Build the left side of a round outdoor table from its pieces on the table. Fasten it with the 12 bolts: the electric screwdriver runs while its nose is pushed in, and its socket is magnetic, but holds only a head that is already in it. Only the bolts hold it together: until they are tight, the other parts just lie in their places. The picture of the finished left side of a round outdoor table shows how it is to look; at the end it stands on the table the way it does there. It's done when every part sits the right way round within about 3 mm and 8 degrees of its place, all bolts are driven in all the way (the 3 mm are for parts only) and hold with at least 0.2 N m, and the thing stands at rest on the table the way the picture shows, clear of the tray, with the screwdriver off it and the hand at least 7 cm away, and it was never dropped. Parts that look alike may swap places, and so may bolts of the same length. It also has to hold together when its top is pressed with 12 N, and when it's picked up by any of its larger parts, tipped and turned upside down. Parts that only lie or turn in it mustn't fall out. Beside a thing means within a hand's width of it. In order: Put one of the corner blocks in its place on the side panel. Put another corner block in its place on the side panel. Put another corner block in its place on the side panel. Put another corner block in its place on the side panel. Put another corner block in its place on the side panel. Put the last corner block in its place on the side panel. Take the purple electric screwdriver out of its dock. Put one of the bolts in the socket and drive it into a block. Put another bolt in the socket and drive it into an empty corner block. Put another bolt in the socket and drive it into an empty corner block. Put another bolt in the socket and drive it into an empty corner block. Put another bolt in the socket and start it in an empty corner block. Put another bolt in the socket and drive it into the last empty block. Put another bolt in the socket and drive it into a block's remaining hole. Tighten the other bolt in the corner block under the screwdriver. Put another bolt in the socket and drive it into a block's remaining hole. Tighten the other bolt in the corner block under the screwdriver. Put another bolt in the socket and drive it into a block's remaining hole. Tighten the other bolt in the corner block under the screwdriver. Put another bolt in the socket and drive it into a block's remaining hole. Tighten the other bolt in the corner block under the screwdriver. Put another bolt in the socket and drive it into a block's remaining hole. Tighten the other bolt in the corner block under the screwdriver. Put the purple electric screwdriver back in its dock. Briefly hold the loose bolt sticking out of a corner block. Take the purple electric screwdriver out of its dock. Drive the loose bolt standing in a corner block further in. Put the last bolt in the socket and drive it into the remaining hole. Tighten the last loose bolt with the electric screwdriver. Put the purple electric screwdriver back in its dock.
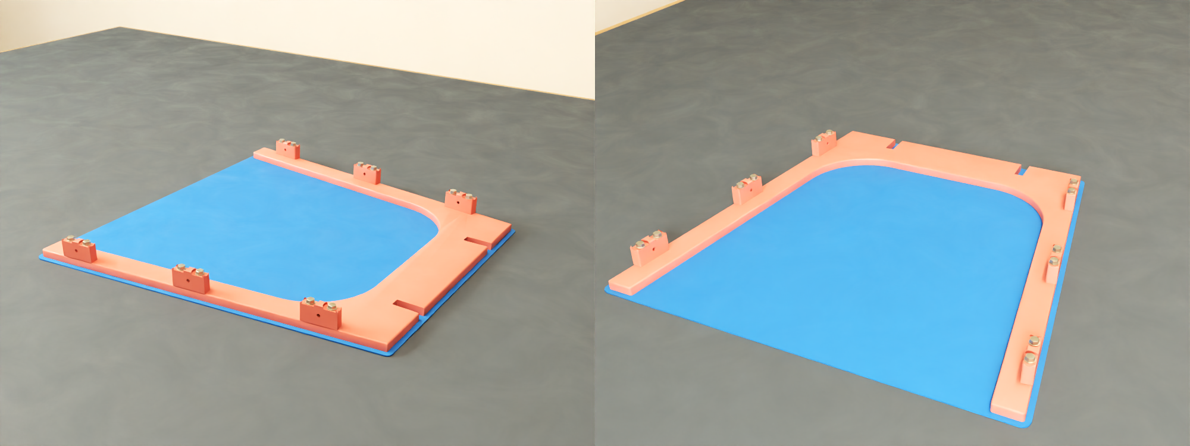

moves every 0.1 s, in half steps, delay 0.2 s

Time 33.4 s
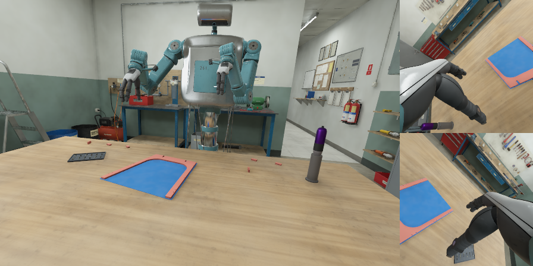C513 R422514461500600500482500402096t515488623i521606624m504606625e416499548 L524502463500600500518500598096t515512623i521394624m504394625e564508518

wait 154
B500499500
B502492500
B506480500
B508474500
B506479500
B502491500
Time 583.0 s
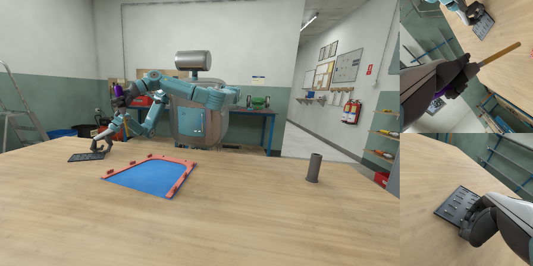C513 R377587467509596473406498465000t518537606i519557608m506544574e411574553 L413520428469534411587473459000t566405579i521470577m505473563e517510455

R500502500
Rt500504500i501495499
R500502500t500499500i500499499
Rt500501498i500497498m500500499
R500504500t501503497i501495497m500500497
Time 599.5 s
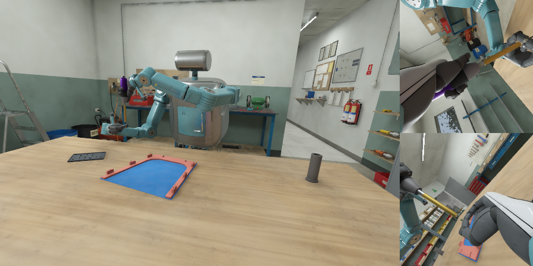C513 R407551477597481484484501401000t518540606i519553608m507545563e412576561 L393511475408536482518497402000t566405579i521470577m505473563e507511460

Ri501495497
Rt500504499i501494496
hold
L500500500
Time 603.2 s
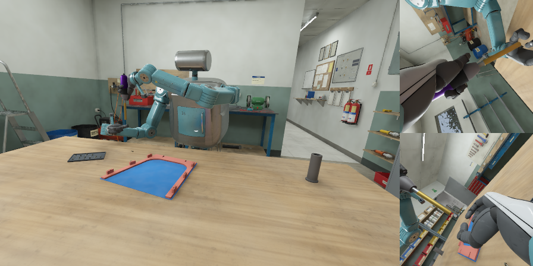C513 R406552477597481484484500401005t517532606i518561608m506544574e410576561 L394506474408536482518497402000t566405579i521470577m505473563e508505460

R466508506
R472508506
R482506504
R491502500
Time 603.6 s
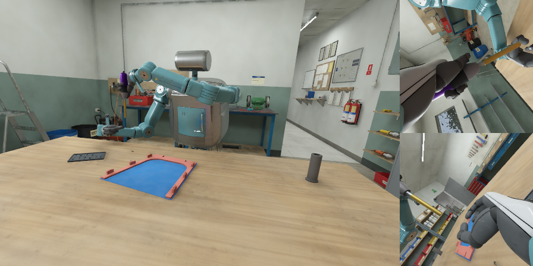C513 R398554479597481484484500401005t517532606i518561608m506544574e406574560 L394505474408536482518497402000t566405579i521470577m505473563e508504459

hold
R500500500
hold
hold
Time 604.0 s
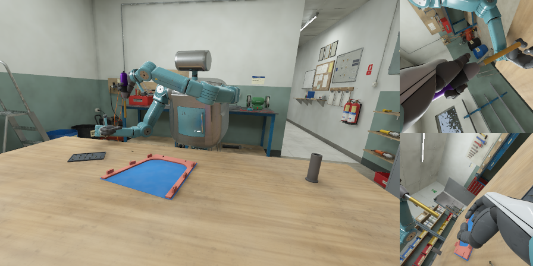C513 R397555479597481484484500401005t517532606i518561608m506544574e405574560 L394505474408536482518497402000t566405579i521470577m505473563e508504459

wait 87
R500496500t500504500i500496500 L500488500
R500488500t500502499i500498499 L500464500e497466503
R501482502503502503500t501504498i501496498m500500497 L501444502e499444507
R499482503508506508500t501505498i501496498 L501440502e500438509
R495486502510512513500m500500497 L503452501e500450509
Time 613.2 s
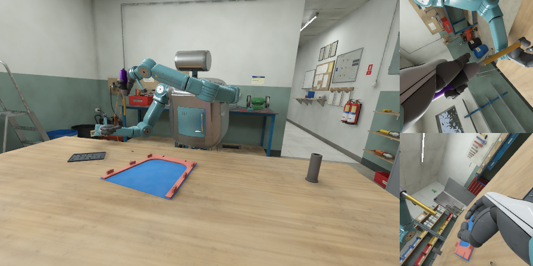C513 R397553479597482483483501401001t518535606i519559607m506544573e405573560 L394498474408536482518497402000t566405579i521470577m505473563e508498460

R493496503514516516500t500503499i500497499m500500497 L502476499
R493504503517518519500t500502499m500500497
R491512504520518520500t500502500i500498500m500500497
R490514502520520522500t500502500i500498500m500500497
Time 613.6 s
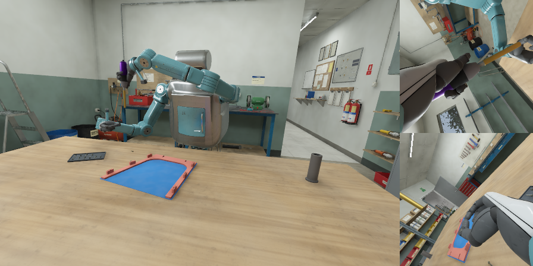C513 R395552479596495472472509404000t518540604i519555605m506544569e404573566 L394492474408536482518497402000t566405579i521470577m505473563e508492461

R493516503523520523500t499497503i499503503m500500503
R495518502523520523500t499496502i499503502
R493518503520520522500
R493518503520520522500m500500502
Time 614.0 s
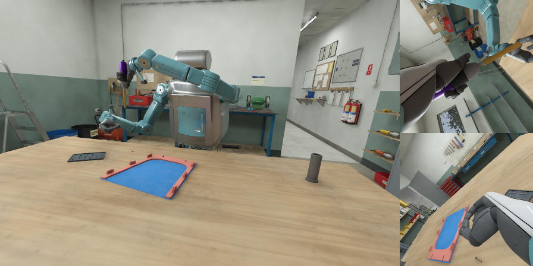C513 R393557479590517459457518412000t518538606i519556608m506543570e401573573 L394492474408536482518497402000t566405579i521470577m505473563e508492461

R493520503521520523500m500500502
R495520502521520523500m500500502
R495518502520520522500m500500502
R495516502520520522500m500500502
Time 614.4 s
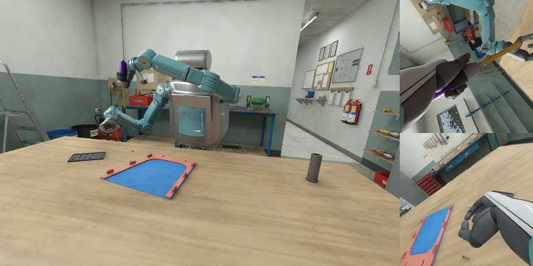C513 R391562479578538451440523423000t517537606i518557608m506543572e400572579 L394492474408536482518497402000t566405579i521470577m505473563e508492461

R495518502523520523500
R495518502523520523500
R496518500520520522500
R496518500520520522500
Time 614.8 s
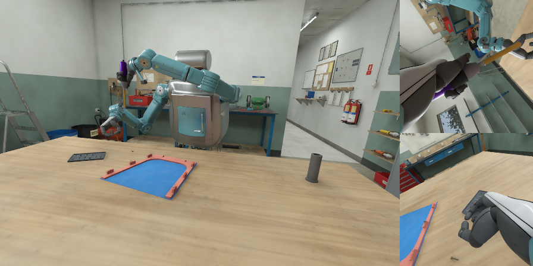C513 R389566479563558448426523437000t517536606i518557608m506543574e398570580 L394492474408536482518497402000t566405579i521470577m505473563e508492461

R496518500521520523500
R493516499521520523500
R493516499521520523500
R495516498523520523500
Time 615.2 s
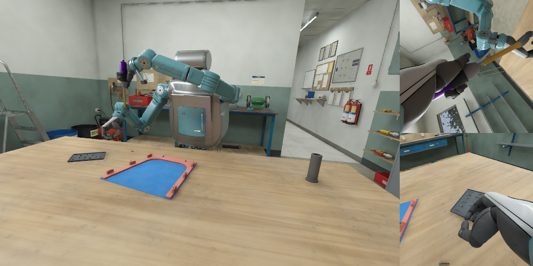C513 R387571479544575450414519453000t517536606i518557608m506543574e397570577 L394492474408536482518497402000t566405579i521470577m505473563e508492461

R496516500522520521500
R496516500520520522500
R496518500521520523500
R497518499520518522500
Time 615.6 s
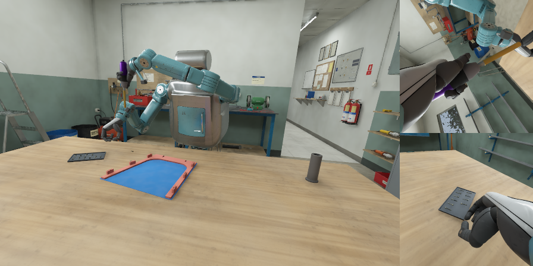C513 R385575480523588458406510469000t517536606i518557608m506543574e396569570 L394492474408536482518497402000t566405579i521470577m505473563e508492461

R497518499519516518500
R497516497515512513500
R497512499509508511500
R497508499505506507500
